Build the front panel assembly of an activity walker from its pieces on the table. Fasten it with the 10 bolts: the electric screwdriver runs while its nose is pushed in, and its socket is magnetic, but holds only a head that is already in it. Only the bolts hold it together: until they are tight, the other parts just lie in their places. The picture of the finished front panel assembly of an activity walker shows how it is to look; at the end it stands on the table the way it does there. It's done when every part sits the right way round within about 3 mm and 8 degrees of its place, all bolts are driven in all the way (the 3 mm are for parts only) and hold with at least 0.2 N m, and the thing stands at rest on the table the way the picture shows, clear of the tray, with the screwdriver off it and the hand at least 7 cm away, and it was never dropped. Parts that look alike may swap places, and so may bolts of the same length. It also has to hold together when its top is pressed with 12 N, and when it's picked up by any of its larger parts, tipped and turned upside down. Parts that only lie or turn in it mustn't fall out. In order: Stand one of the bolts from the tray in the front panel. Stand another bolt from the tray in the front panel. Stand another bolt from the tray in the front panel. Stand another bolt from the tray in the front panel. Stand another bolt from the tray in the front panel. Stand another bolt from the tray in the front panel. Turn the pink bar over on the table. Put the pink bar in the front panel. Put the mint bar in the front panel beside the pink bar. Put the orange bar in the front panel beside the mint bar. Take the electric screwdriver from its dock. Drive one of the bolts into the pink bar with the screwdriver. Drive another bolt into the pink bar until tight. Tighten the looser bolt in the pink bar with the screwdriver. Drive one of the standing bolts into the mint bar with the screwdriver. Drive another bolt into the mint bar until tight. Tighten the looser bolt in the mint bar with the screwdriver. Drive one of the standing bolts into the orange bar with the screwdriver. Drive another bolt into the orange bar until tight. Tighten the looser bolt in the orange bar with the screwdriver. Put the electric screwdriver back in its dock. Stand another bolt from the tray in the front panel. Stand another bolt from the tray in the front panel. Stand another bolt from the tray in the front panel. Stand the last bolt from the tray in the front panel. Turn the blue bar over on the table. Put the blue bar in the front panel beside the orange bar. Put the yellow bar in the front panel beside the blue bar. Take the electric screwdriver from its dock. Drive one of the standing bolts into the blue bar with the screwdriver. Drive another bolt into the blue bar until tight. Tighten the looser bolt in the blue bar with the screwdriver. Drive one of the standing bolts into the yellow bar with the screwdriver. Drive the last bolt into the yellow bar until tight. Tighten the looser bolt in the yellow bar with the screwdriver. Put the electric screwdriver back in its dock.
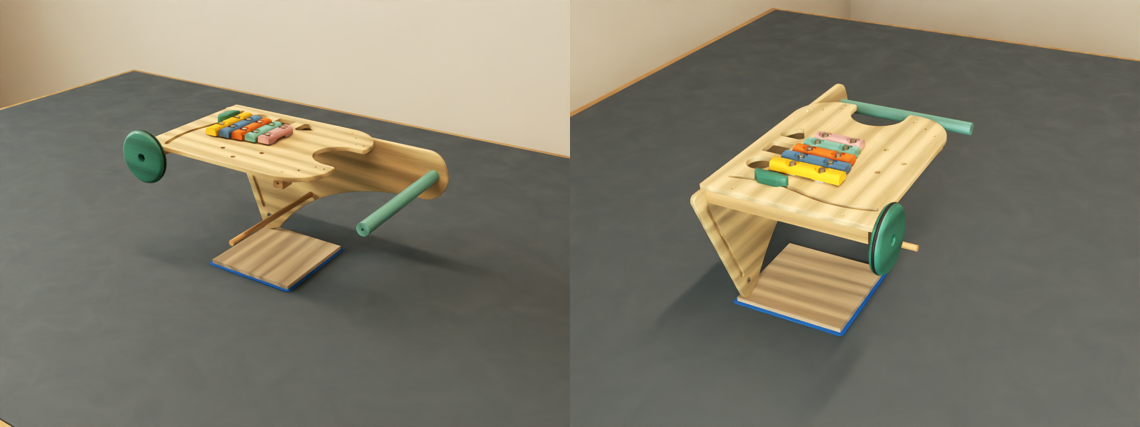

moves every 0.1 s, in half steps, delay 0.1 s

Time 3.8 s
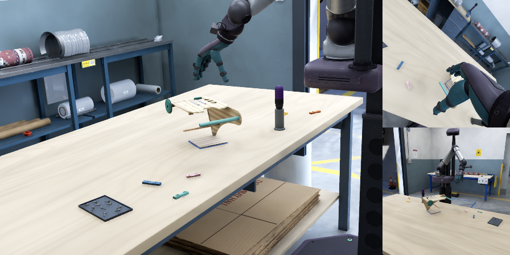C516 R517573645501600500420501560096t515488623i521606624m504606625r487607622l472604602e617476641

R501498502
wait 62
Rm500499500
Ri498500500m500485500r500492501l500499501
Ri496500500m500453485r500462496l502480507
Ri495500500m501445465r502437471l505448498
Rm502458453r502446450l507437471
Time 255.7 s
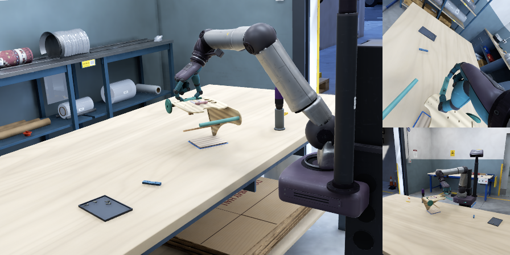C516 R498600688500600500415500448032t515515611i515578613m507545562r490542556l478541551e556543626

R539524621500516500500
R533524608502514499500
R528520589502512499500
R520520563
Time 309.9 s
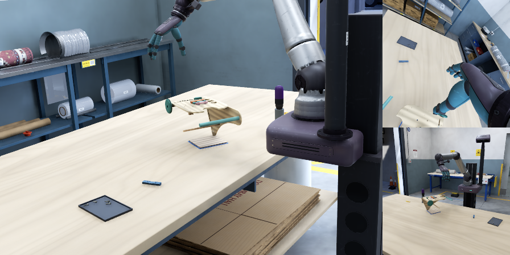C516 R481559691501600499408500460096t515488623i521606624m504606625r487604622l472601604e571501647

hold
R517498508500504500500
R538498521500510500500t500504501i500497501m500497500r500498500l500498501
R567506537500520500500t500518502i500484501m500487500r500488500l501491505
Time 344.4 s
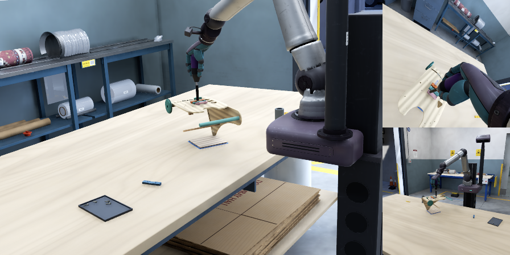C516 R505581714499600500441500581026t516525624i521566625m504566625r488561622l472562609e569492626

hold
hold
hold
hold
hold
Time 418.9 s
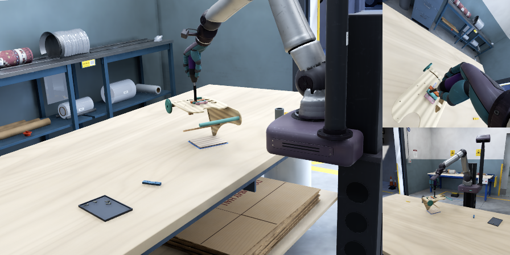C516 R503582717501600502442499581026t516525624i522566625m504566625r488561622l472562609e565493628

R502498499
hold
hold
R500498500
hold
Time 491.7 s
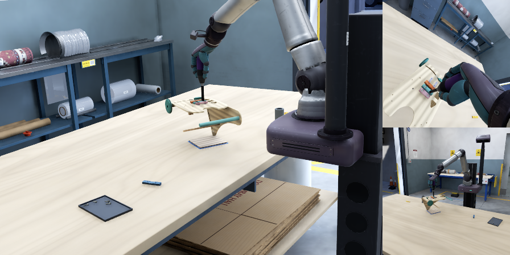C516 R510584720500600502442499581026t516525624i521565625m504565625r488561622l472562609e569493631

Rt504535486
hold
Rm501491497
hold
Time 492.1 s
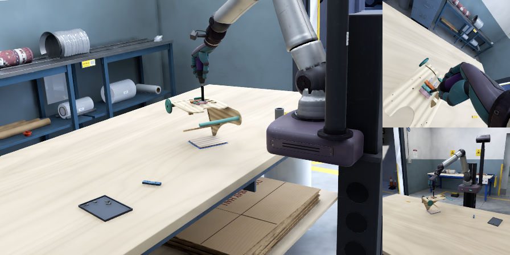C516 R510584720500600502442499581026t516525624i521566625m504565625r488561622l472562609e569493631

hold
hold
R502502499
R502496499499500498500
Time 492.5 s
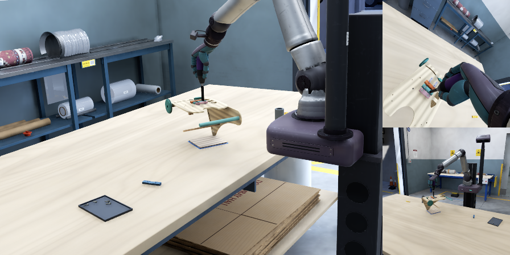C516 R510584720500600502442499581026t516525624i521566625m504565625r488561622l472562609e569493631

R501492497
R499492498
R501494497500494500500i499479492
R502492499501488502500
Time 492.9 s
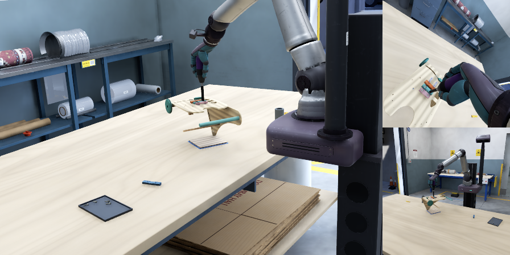C516 R510583720501600501441500581026t516525624i521566625m504566625r488561622l472562609e569493630

R502492499501486502500
R501492497499488503500
R501492497500502500500t503535486
R501492497500518500500
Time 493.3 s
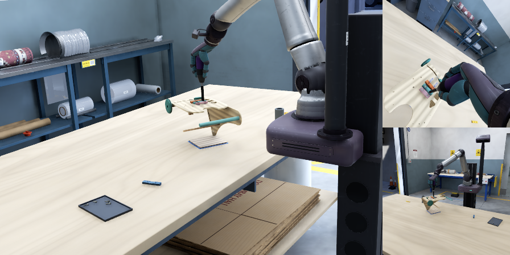C516 R510583720501600501436499577026t516525624i522566625m504566625r488561622l472562609e571493632

hold
R501496497501508502500
hold
hold
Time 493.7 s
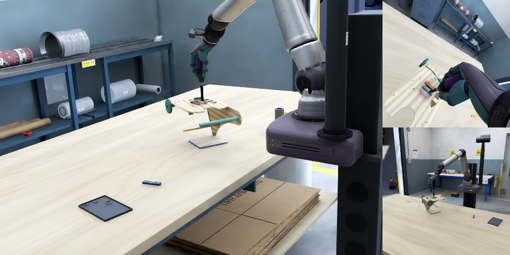C516 R510583720501600502442499581026t516525624i522566625m504566625r488561622l472562609e569493630

hold
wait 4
R499492498
R491480494
R481472489
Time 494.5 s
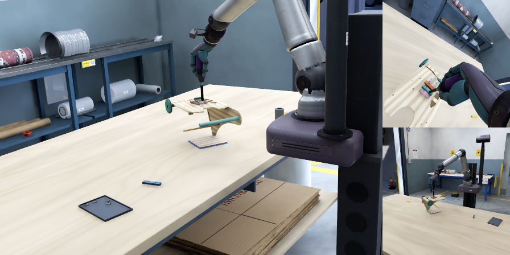C516 R510582720500600502442499581026t516525624i522566625m504566625r488561622l472562609e569493629

R469476482
R465488480m501490496
R474496486
R486498493
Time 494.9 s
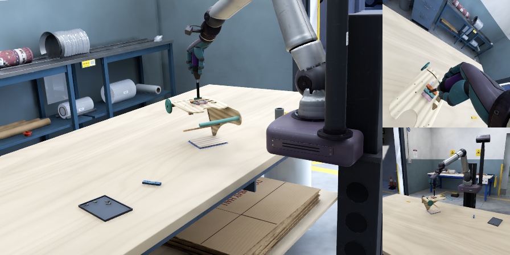C516 R504579717501600502442499581026t516525624i522566625m504566625r488561622l472562609e567492628

Rm500490496
hold
hold
hold
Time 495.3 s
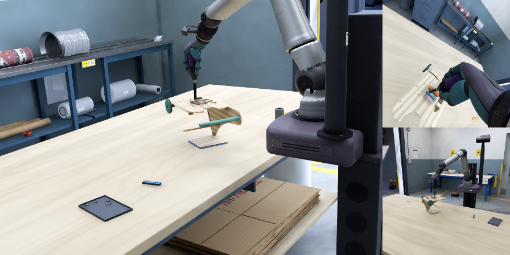C516 R503580717501600502442499581026t516525624i522566625m504566625r488561622l472562609e567493627

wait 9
R503500501
R504504499
R504510499
R504512499
R503510501t504535487
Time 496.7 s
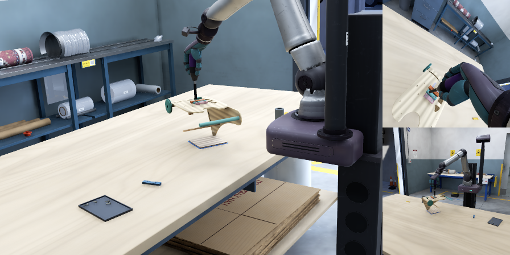C516 R503581717500600502442499581026t516525624i522566625m504566625r488561622l472562609e566493628

R502508499
R502506499
R503506498
R504506499
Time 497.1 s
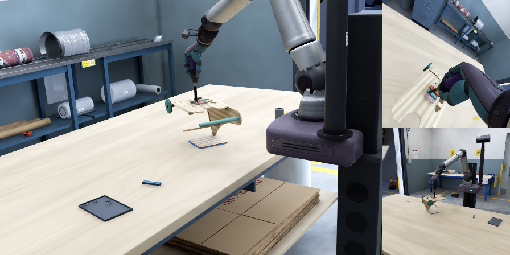C516 R503582717500600502442499581026t516525624i522566625m504566625r488561622l472562609e566493629

hold
R503508501
R503510501
hold
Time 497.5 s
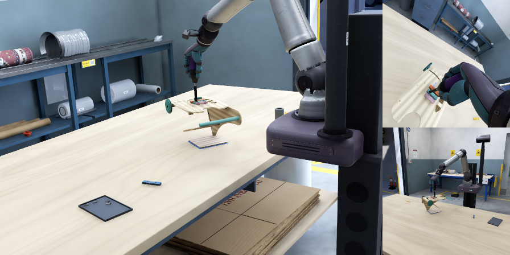C516 R503583717500600502442498581026t516525624i522566625m504566625r488561622l472562609e566493629

R502510499m501490496
R503510498
Rt504535486
R503508498
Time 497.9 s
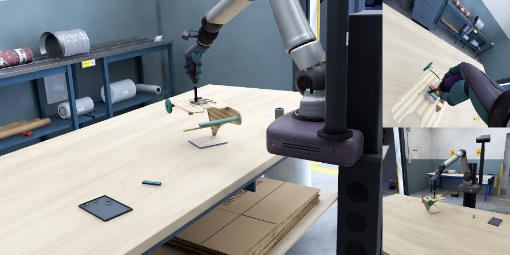C516 R503584717500600502442499581026t516525624i522565625m504566625r488561622l472562609e566494629

hold
R503508498
R503508498
hold
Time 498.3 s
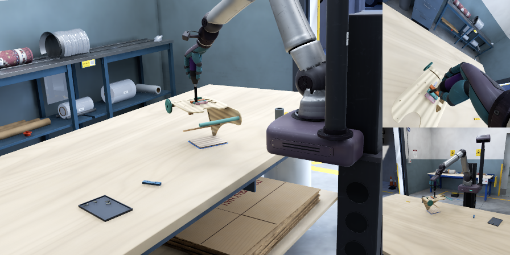C516 R504584717500600502442499581026t516525624i522565625m505566625r488561622l472562609e566494629

R502508499
hold
hold
R503508498
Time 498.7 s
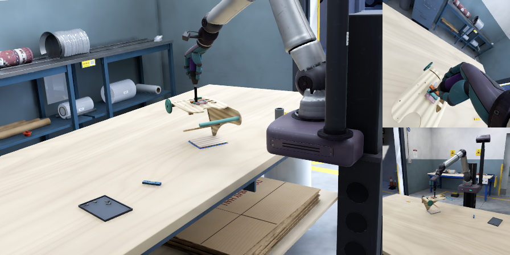C516 R503584717500600502442499581026t516525624i522565625m505566625r488561622l472562609e566494629

hold
hold
R502508499
hold
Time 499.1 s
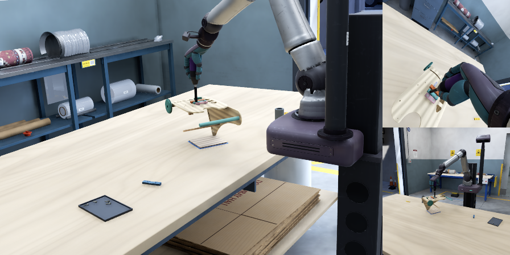C516 R503584717500600502442499581026t516525624i522565625m505566625r488561622l472562609e566494629

R504508499498500501500t510535486
Rt517536486i497483493m500487495
hold
Rt510536486i498481493m500489496
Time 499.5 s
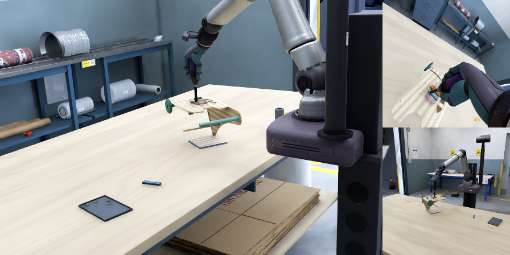C516 R503584717500600502441499581026t513524624i522564625m505566625r488561622l472562609e566494630

Rt505535486m500491496
hold
Rt502535486
hold
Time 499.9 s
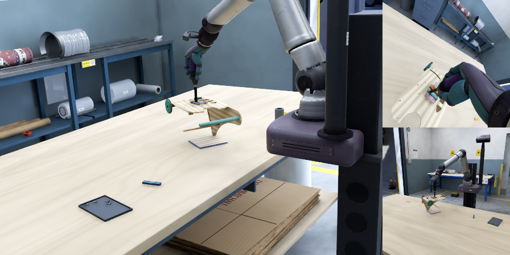C516 R504584718500600502441499581026t519525624i521566625m504565625r488561622l472562609e566494630

hold
hold
hold
Rt502535487
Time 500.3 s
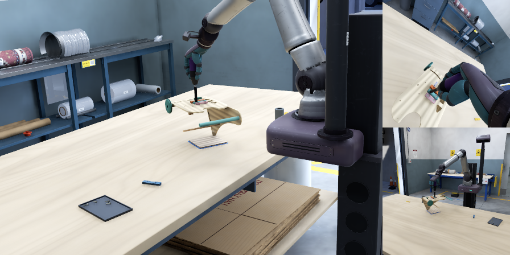C516 R503584717500600502441499581026t518525624i521566625m504565625r488561622l472562609e566494630

hold
hold
hold
Rt502535486
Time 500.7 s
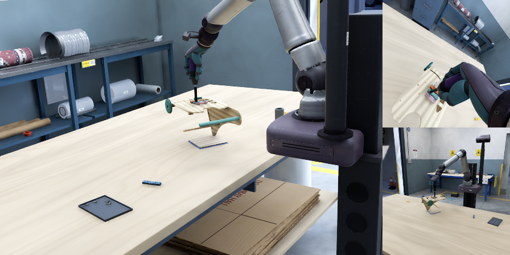C516 R503584717500600502441499581026t517525624i521566625m504565625r488561622l472562609e566494630

hold
R502502499
R502496499
R502492499
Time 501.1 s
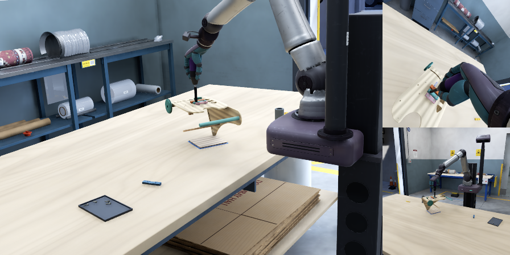C516 R503584717500600501441499581026t517525624i521566625m504565625r488561622l472562609e566494630

R502492499
R503494498500496500500t502535486
R503494498501490502500t502535487m501490496
R504492499501486502500
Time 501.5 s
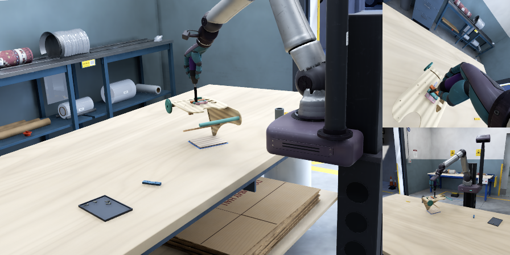C516 R503583717501600501441500580026t516525624i521566625m504566625r488561622l472562609e567493630

R504492499501486502500
R503494501500502500500t502534487
R502494499500518500500
hold
